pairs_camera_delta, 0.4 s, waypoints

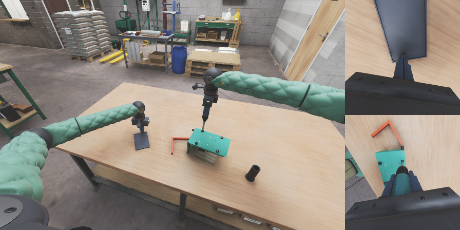R 190 -17 806, -1 78 63, 33 -59 74, 34. L -219 117 1040, 0 78 63, -99 -8 10, 1. Base. Camera 771, 0 -78 -63

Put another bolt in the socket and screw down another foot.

R: position x=-1 y=+4 z=+4 rotation rx=+0.0 ry=+0.1 rz=-0.1 grip=-34 | L: position x=-1 y=+11 z=-8 rotation rx=+0.0 ry=+0.1 rz=+0.2 grip=+5
